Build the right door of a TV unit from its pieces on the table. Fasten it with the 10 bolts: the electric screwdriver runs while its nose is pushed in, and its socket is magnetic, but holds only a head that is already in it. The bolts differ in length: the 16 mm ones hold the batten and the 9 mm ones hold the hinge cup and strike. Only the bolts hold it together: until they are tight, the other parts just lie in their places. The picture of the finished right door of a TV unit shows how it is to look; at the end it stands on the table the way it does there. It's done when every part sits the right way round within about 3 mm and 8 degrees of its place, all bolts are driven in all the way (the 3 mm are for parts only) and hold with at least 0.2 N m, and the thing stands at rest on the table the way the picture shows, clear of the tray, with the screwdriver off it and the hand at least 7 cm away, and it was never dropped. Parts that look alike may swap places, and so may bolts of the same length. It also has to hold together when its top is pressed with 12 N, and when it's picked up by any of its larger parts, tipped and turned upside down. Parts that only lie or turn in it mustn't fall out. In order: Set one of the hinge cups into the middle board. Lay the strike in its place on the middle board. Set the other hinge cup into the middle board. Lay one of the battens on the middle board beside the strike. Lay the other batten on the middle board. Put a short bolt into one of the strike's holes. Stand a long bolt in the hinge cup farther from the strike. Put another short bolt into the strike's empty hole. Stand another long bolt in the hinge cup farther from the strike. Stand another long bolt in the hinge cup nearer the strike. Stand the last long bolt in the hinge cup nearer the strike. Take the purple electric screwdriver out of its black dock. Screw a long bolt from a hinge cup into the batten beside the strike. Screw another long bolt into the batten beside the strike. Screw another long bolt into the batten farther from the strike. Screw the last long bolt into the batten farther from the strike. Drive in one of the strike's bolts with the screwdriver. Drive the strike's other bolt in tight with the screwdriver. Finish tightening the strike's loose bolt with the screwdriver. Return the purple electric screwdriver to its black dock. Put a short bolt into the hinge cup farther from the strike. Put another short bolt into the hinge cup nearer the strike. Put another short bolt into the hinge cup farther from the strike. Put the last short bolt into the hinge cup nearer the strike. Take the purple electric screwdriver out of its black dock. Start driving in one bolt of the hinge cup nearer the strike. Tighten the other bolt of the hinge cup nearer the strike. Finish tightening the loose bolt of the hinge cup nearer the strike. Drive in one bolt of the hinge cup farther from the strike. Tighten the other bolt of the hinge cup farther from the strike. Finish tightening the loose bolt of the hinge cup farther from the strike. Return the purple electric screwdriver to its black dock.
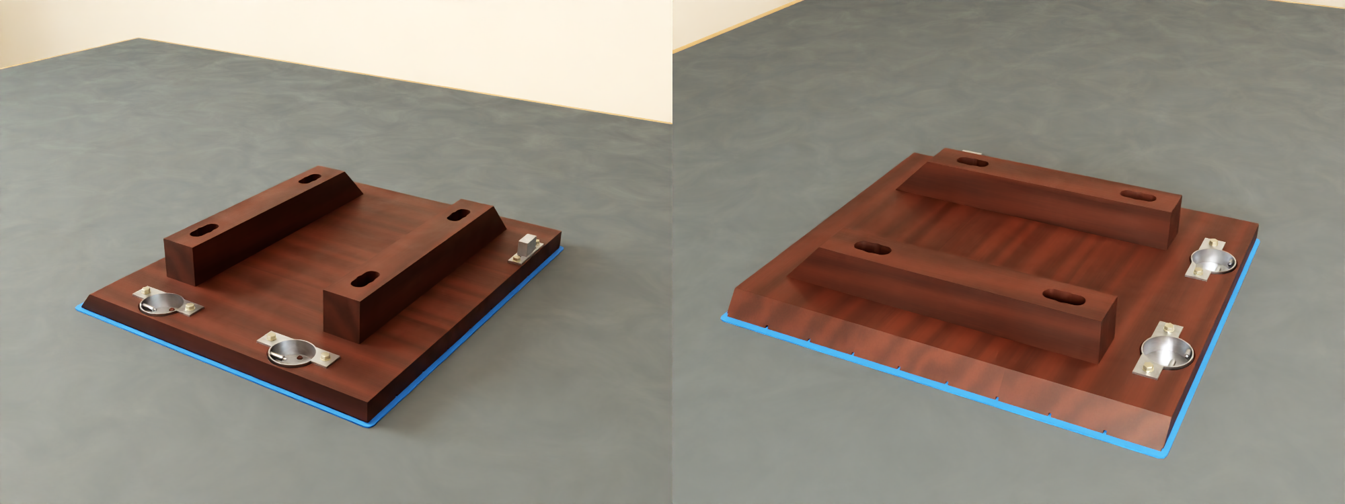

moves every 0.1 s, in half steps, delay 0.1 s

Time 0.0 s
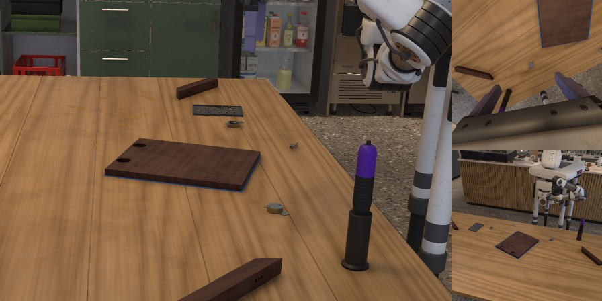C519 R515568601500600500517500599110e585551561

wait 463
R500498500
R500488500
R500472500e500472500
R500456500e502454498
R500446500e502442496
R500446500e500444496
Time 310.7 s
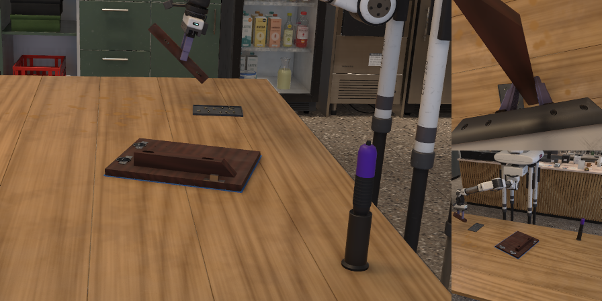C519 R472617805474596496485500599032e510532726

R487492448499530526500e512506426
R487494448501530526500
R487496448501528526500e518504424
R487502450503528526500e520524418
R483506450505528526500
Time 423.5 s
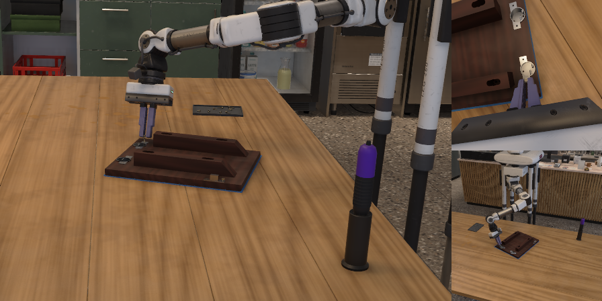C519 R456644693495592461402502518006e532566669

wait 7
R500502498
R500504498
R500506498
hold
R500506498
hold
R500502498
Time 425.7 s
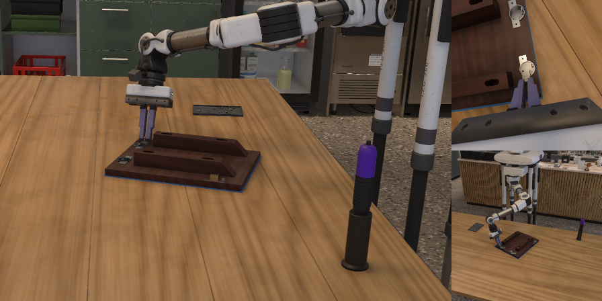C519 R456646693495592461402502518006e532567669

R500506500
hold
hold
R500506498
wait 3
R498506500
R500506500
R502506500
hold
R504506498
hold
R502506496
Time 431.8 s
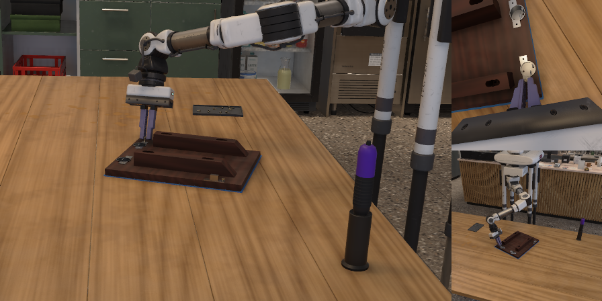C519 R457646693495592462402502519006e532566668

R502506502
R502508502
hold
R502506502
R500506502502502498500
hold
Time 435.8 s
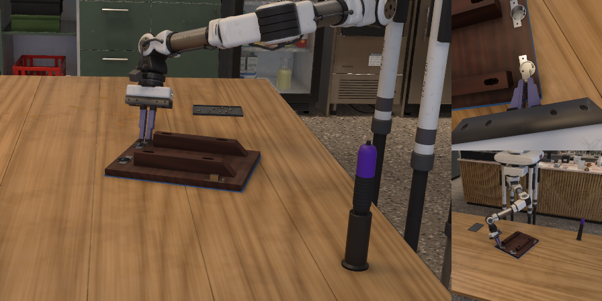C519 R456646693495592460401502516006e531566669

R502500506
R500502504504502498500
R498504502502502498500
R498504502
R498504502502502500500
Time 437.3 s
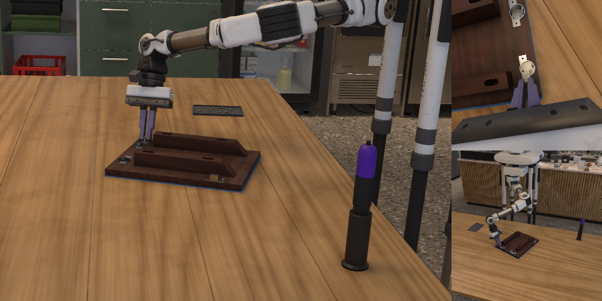C519 R456646693495592462402502518006e532566669

R510506494
R510506492
R508506492
R506506492500500496500
R502508494500504496500
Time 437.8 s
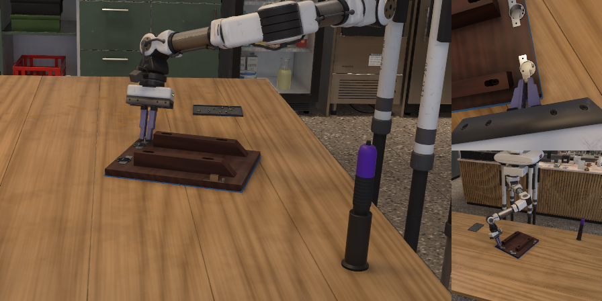C519 R456646693494592462402501519006e532566668

R500508496498504498500
R496508498498504498500
R496506500
R496506500500502500500
hold
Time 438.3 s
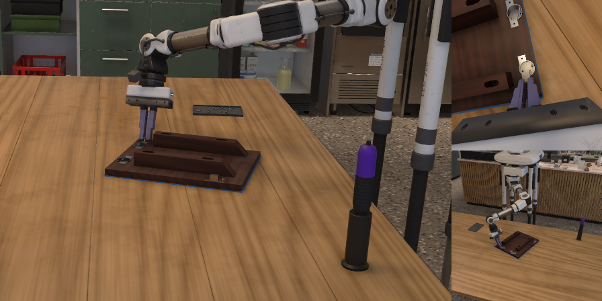C519 R456646693494592462402503522006e532566669

R498506502
R500506502
hold
R498506500502500500500
R498506498
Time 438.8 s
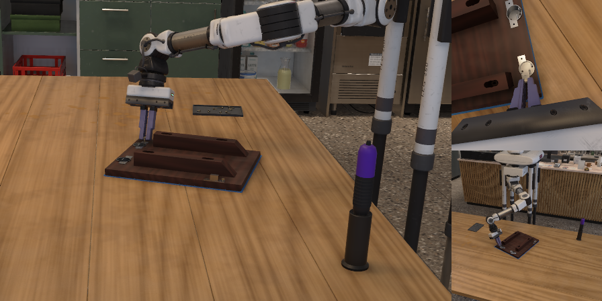C519 R456646693494592461402503522006e532566669

R500506498
R498506496
R498506494
R496506492
R496506490
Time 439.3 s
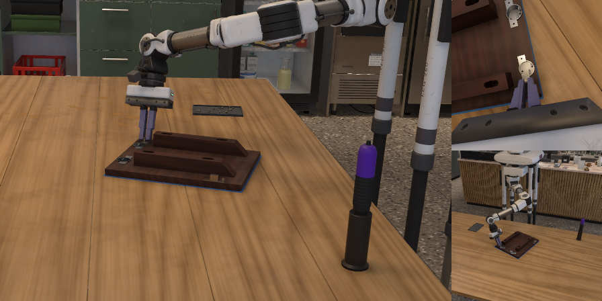C519 R456646693494592462403503522006e532566669

R494506488
R496506486
R498506488498498502500
R500506492
R500504494
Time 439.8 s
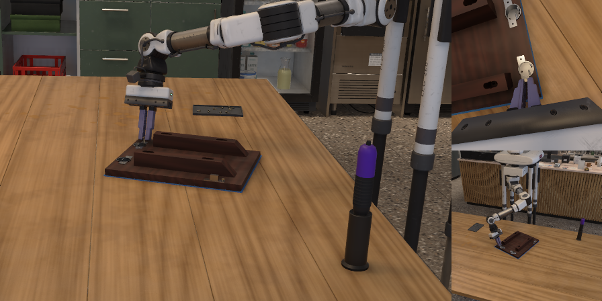C519 R456646693494593463402502522006e532566669

R502506498498498500500
R502506500
R502506500
R502506502
hold
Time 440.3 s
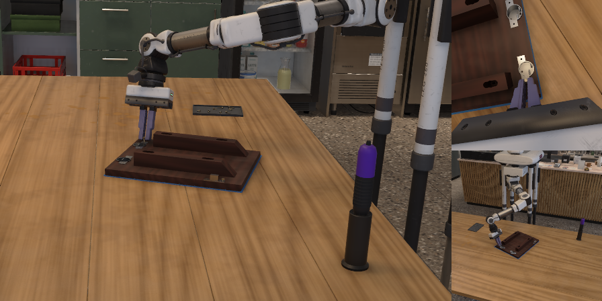C519 R456646693494592462402502521006e532566669

hold
hold
R500506502
hold
R498506500
R496506502
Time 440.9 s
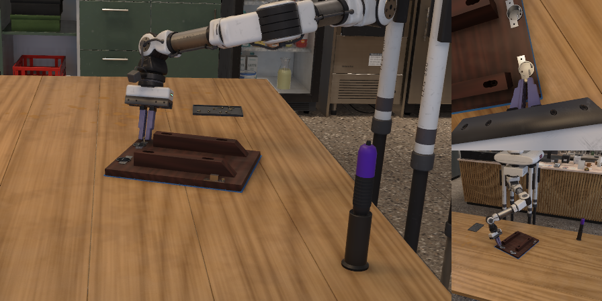C519 R456646693494592462402502521006e532566669

R494506502
R494506500
R492506502
hold
R496506502500500502500
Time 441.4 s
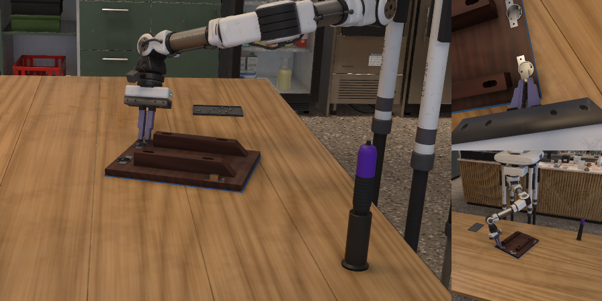C519 R456646693495592462402503520006e531566670

R498506502
hold
hold
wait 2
Re457344561
hold
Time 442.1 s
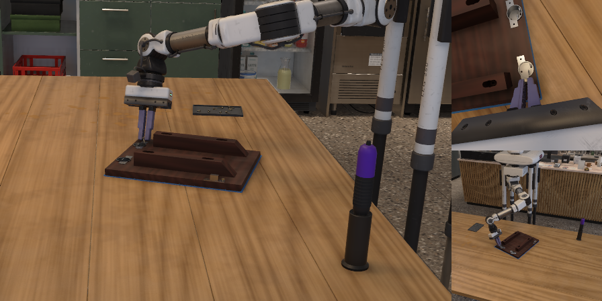C519 R456646693495592461402503520006e531566670

R500504500
R500504500502498500514
R500504500502500500512
hold
hold
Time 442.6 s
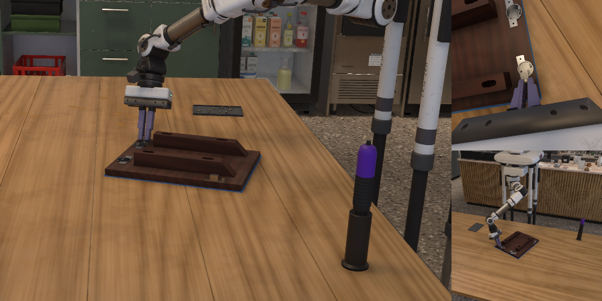C519 R455647694495592462402502520006e526546677

hold
hold
hold
hold
hold
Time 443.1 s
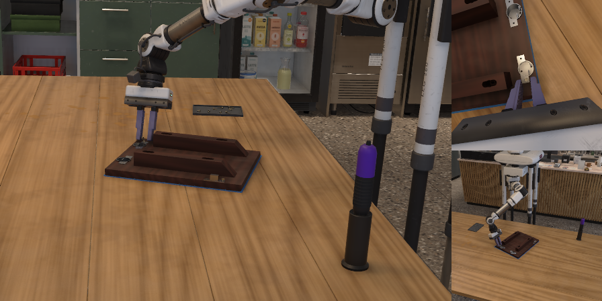C519 R456647694495592462402502520017e526546677

hold
hold
hold
hold
hold
hold
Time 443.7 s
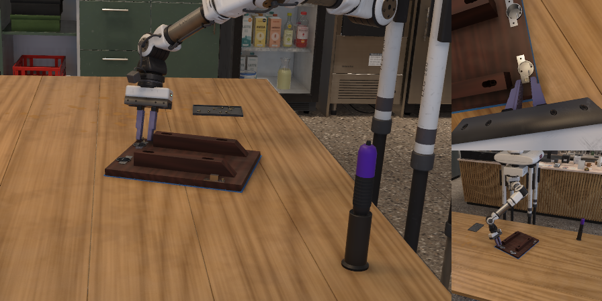C519 R456647694494592462402502520017e526546677

hold
hold
hold
hold
hold
hold
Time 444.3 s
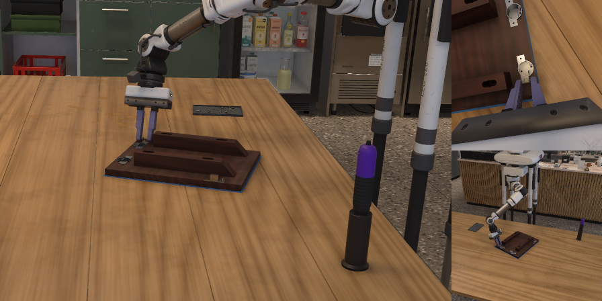C519 R456647694494592462402502520017e526546677

hold
hold
hold
hold
hold
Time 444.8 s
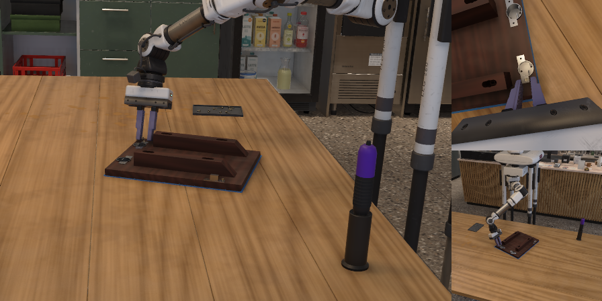C519 R456647694494592462402502520017e526546677

hold
hold
hold
hold
hold
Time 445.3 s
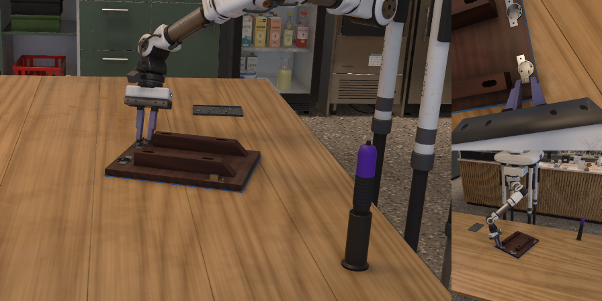C519 R456647694494592462402502520017e526546677

hold
hold
hold
hold
hold
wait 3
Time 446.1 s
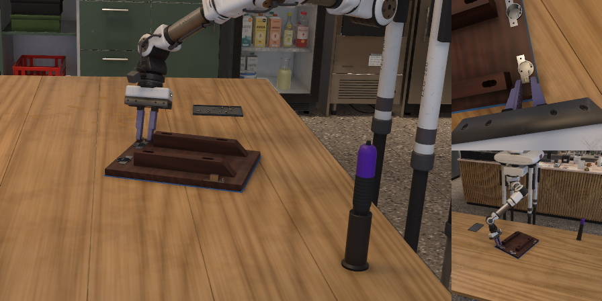C519 R456647694494592462402502520017e526546677

hold
hold
hold
hold
hold
hold
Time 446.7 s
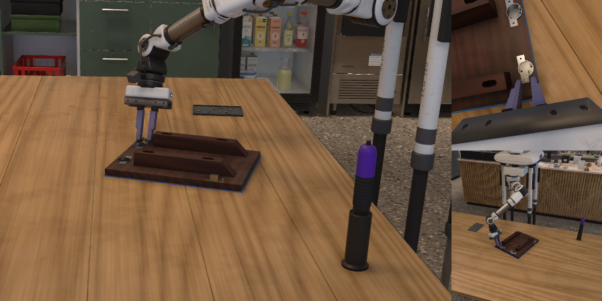C519 R456647694494592462402502520017e526546677

hold
hold
hold
hold
hold
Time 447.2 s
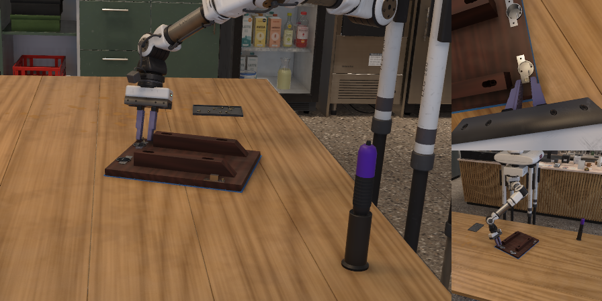C519 R456647694494592462402502520017e526546677

hold
hold
hold
hold
hold
hold
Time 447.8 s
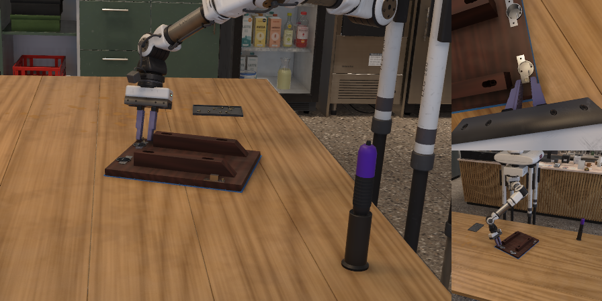C519 R456647694494592462402502520017e526546677

hold
hold
hold
hold
hold
